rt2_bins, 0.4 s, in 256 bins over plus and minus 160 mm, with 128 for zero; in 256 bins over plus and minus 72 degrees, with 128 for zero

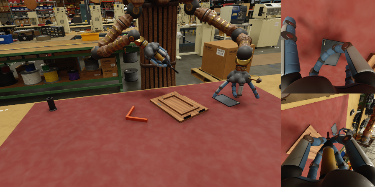R 486 -100 242, 21 72 -66, 80 26 54, 24, tips 0 -21 178, 23 0 178, 1 22 178, -20 2 178. L 728 287 47, 0 0 -100, 94 -35 0, 0, tips 0 8 163, 129 0 171, 0 -7 163, -124 0 173. Base. Camera 1595 -454 589, -89 13 -44, 17 98 -5

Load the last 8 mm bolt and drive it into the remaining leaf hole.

0 128 128 128 128 128 128 243 128 128 128 128 128 128 128 128 128 128 128 128 120 121 161 124 132 145 255 128 128 128 128 128 128 128 128 128 128 128 128 128 128 128
